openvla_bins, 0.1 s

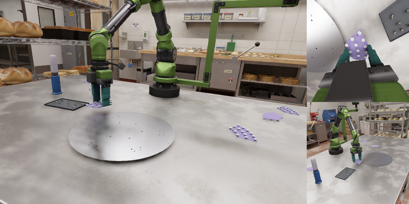R -202 -4 702, -5 95 30, -72 -24 65, 56. Camera 263, 5 -95 -30

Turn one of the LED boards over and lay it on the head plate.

144 130 120 126 156 137 144
